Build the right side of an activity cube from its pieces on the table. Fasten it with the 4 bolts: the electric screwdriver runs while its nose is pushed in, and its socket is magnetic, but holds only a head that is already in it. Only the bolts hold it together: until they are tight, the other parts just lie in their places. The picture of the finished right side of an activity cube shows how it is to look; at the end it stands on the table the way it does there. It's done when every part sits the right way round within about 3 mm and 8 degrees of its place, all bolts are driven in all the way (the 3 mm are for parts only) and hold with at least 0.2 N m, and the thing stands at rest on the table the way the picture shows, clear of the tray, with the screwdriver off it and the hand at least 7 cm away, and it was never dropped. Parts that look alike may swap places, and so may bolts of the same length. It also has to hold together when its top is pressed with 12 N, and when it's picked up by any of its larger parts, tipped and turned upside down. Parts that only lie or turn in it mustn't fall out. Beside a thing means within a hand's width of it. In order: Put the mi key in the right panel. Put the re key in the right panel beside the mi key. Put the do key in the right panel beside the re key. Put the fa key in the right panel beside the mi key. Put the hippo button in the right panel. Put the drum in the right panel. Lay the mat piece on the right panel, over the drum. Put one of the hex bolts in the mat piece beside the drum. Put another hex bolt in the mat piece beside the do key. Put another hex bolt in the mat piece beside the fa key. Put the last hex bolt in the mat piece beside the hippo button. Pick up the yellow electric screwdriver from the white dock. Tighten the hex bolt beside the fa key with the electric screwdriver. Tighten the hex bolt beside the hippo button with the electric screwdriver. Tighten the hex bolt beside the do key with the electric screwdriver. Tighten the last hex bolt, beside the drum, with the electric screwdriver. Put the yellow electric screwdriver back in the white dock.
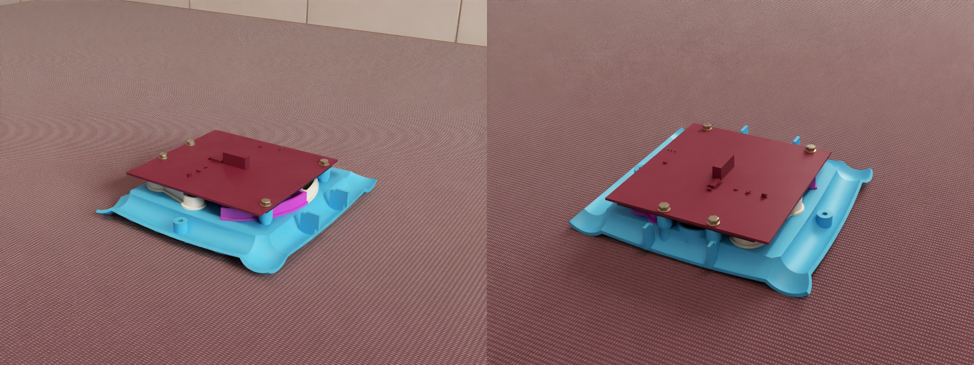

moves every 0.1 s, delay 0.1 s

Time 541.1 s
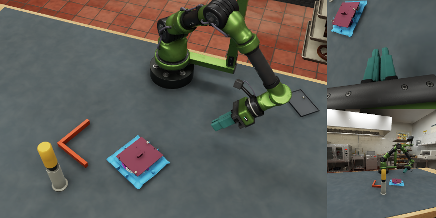C549 R545733435423563495520531593006e540641460

R551503519496497485500
R551504519497498485500
R551504519498499485500
R551505519500499486500
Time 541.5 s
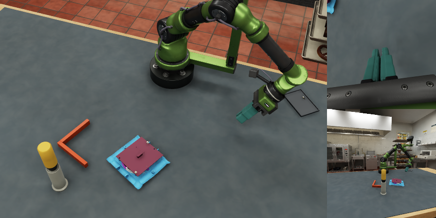C549 R567735443439578489524532592006e543640464

R551506520501499486500e508511493
R550507520502500487500
R550506520504501487500e510517491
R551506521505500488500e512522489
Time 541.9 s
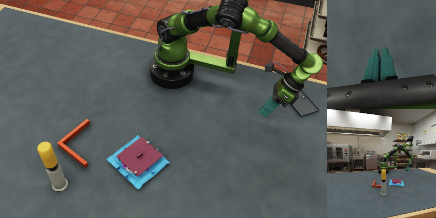C549 R588737452455589490529525592006e548644463

R551508520506500489500e514528487
R550509519507501490500e517532489
R548509518507502491500e518534492
R543509517507501492500e518533495
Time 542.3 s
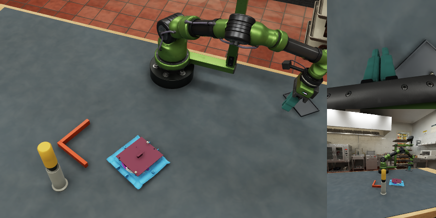C549 R610740460469595499533512594006e554655459

R535510514506501494500e516530498
R525509509504501496500
R516506506503500497500e508515501
R509504503
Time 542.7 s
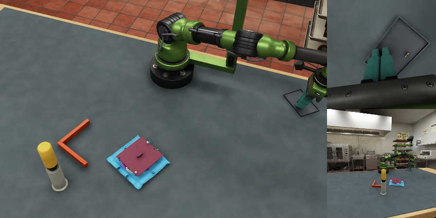C549 R624744466477597507535502594006e562667458

R503503501e501508497
R501503500
R501503499
hold
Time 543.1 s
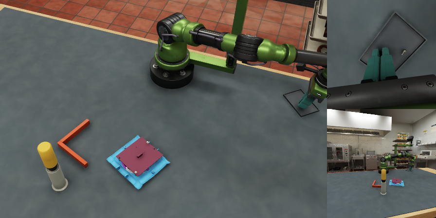C549 R626745467478597508535501594006e563671458

R500501500
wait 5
R500501500500500500514
R500501500500500500506
hold
hold
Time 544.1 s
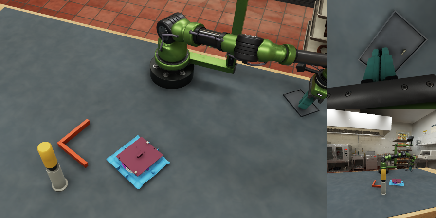C549 R626745466478597508535501594011e563671458

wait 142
R500500500
R500498500
R501495500499500498500
R503490499498500494500
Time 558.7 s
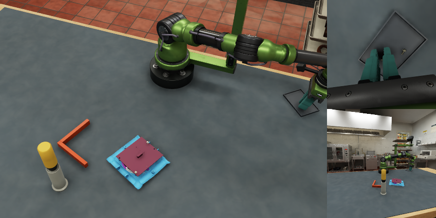C549 R626745467478597508535501594012e563671458

R504486498497500491500
R505485498496500489500
R504487499496500489500
R503490499497500491500e486493491
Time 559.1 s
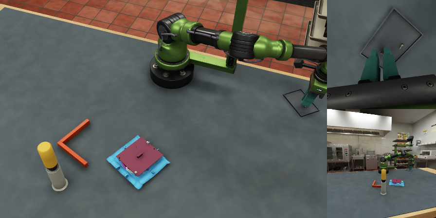C549 R627740466489599503535501594012e558666455

R502494499497500493500
hold
R500499500
hold
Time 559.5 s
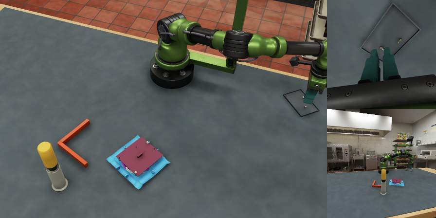C549 R628737466500600499535501594012e553664453

hold
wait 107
R500500500500499500500
R500499499500496500500
R500499499500491500500
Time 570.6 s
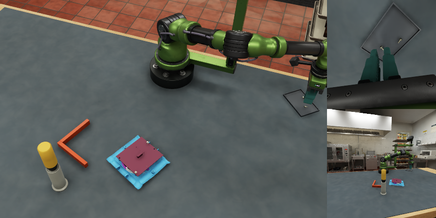C549 R628737466500600499534501594012e553664453

R499500499500485500500
R499501500500482500500
R500501500500481500500
R500500500500483500500
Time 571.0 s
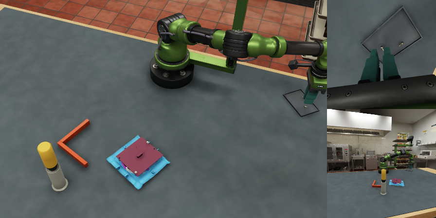C549 R628737465500600499512501599012e553663453

R500500500500488500500
R500500500500493500500e499503498
hold
hold
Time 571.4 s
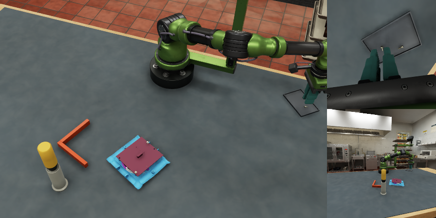C549 R628737465500600499496501600012e553663452

hold
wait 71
R500502500
R499504500
R496508500501499500500
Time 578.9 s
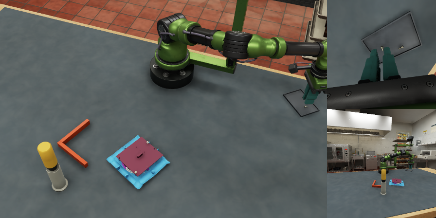C549 R628738465500600499496501600012e553664452

R494511500
R495513500500499500500
R496513499500499500500
R497512500
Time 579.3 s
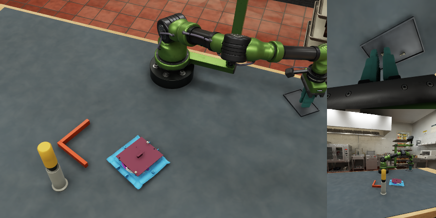C549 R626742465500600500495500600012e552666451

R498509500
R500506500
R501504500
R501502500
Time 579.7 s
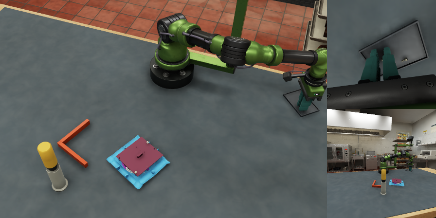C549 R625746465500600500494500600012e552667450

hold
R500500500500500500496
hold
R500500500500500500496
hold
R500500500500500500497
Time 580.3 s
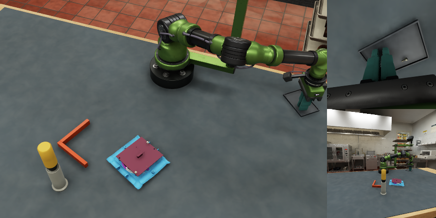C549 R626746465500600500494500600007e552668450

hold
hold
R500500500500500500504
hold
hold
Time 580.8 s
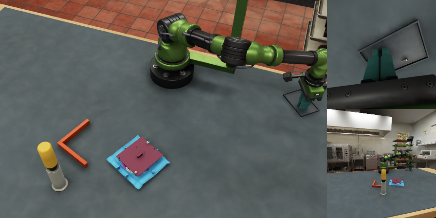C549 R626746465500600500494500600006e552668450

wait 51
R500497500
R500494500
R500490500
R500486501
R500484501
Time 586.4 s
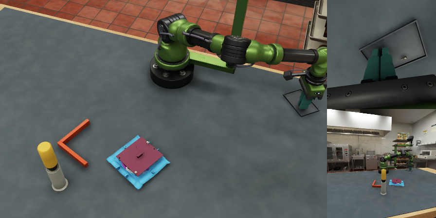C549 R626744465500600500494500600006e552666450

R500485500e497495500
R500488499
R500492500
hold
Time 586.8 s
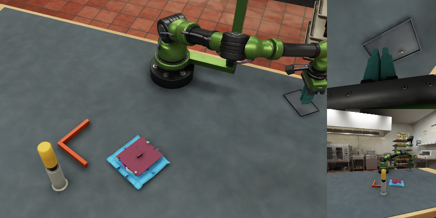C549 R625738465500600500494500600007e551664451

hold
hold
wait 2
R499500499
R496501498500501500500
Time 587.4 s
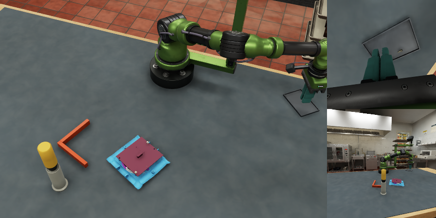C549 R626737466500600500494500600006e551663451

R491502495500504501500
R484504491500507503500e491492498
R475506488500510505500e488487499
R467507486500513506500e484484499
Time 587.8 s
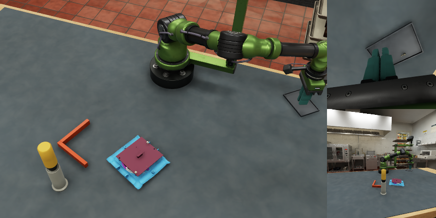C549 R622738463498600500500500600006e548662450

R461507484501517507500e482482500
R458506484502521509500e482481502
R456504486503524510500e483480504
R454502488504528510500e483480505
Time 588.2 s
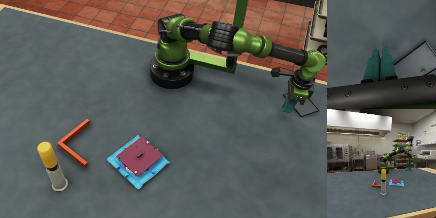C549 R606740457488599503524500597006e541654450

R455500490505531511500e483482506
R456497491507535511500e484484505
R458494491510539511500e482486504
R461491490513543510500e479489502
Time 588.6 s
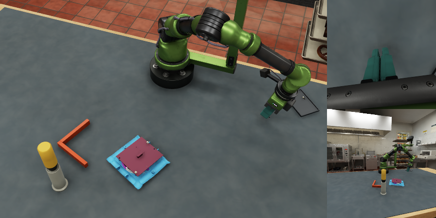C549 R587741452478596519565500576006e533646452

R465489489515547508500e474492499
R468487486516551506500
R471486482517553503500e462495497
R473485477518553499500
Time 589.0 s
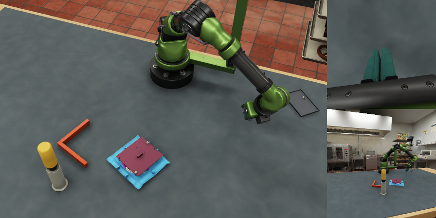C549 R571736447492586550599500516006e521642452

R473485472517552495500e457495503
R472487468515551492500
R470489464512550491500
R466490463510548490500
